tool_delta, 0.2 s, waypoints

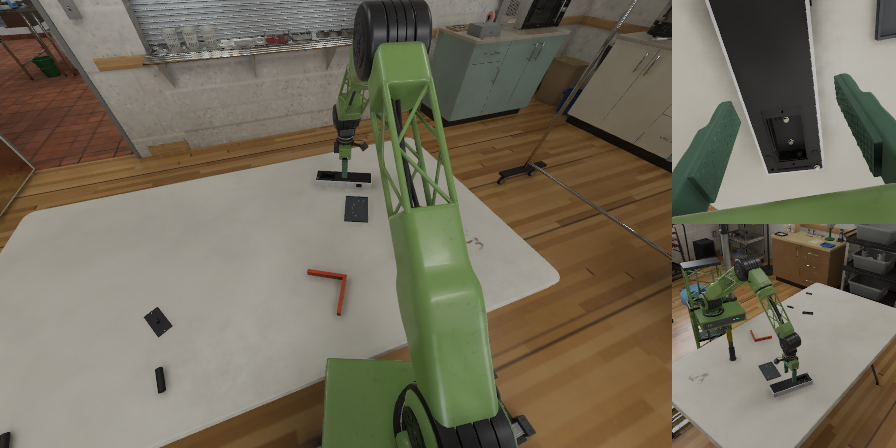R 37 669 927, 0 100 2, -1 2 -100, 77. Base. Head 2 48. Camera 747, 0 74 67, 100 0 0

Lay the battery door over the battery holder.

R498530492499500477482
